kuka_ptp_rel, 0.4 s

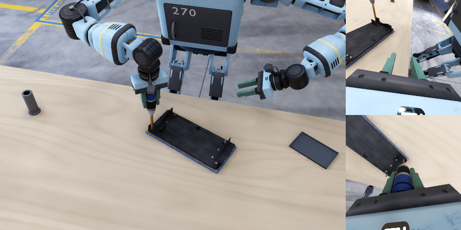R joints 102 27 -86 100 -99 91 -141, 477 -90 163, 1 0 -100, 55 -83 0, 36. L joints 64 84 -83 126 140 -35 79, 284 213 116, 0 -88 -48, -100 0 0, 40. Torso joints 447. Base. Camera 1260 165 959, -67 -15 -72, -22 97 1

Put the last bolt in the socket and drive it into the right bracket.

R: PTP_REL {A1 -0.02, A2 0.40, A3 0.00, A4 0.59, A5 0.01, A6 0.02, A7 0.19}
R: GRIP(0.1)
